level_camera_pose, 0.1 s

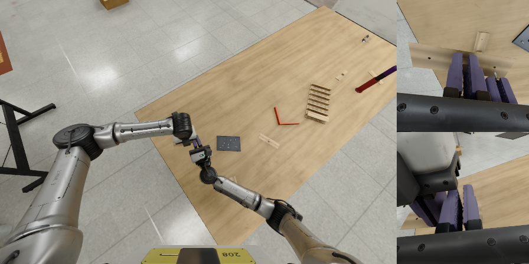R -13 628 212, -31 -4 95, 95 3 31, 6. L -60 648 212, 0 100 0, 96 0 27, 7. Base. Head 0 69. Camera 1612, 0 93 37, 100 0 0
R497657303469496595595503531006 L485662303500600500596500527007 B500500500 E500500

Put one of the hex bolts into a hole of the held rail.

R496657304469497595595503531006 L485662303500600500596500527000
